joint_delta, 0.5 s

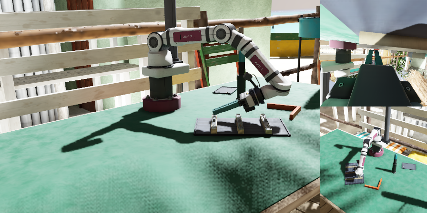R joints -18 79 58 -74 137 -70, 321 12 43, -69 -62 -38, 68 -74 -1, 6. Camera 1165 -850 396, -78 56 -26, 60 80 -5

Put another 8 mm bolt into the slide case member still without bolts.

R501505495500498500494
